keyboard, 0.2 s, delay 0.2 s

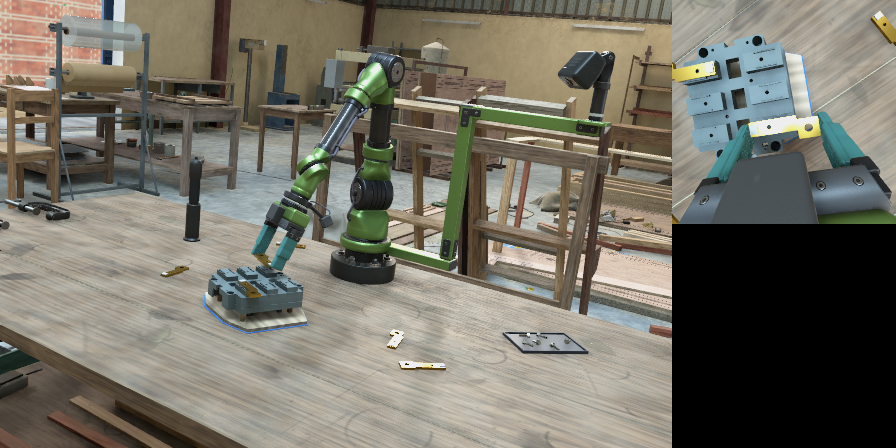R -106 439 1444, -36 90 -23, -53 0 85, 85. Camera 532, 2 23 97, 99 -10 0

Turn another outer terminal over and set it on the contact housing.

> a1 f5 w1 x10
